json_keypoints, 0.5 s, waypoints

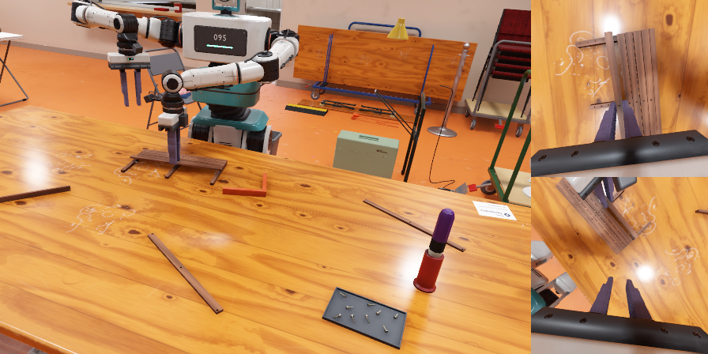R 375 -250 177, 0 0 -100, 64 -77 0, 30. L 500 -48 38, 0 0 -100, -100 0 0, 15. Base. Camera 1610 417 570, -89 -13 -44, -17 98 7
{"right": {"points": [374.7, -249.4, 296.9, 358.9, -230.5, 176.8, 390.9, -268.9, 177.0]}, "left": {"points": [500.1, -48.2, 157.9, 482.5, -48.5, 37.9, 517.5, -48.4, 37.9]}, "base": [0.0, 0.0, 0.000]}

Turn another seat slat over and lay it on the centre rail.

{"left": {"points": [493.0, -47.2, 148.6, 482.9, -47.6, 28.6, 503.0, -47.4, 28.6]}, "base": [0.0, 0.1, 0.000]}
